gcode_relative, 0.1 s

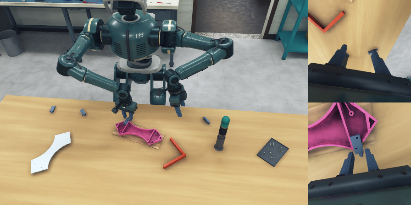R 369 7 41, -1 -1 -100, -27 -96 1, 29. L 400 304 172, 4 25 -97, -98 17 1, 63. Base. Camera 1278 315 1123, -69 -12 -72, -13 99 -4

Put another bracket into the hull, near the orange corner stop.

T1 G91 G1 X-0.3 Y-5.5 Z12.3 A0.0 B-0.1 C2.7 S32.7
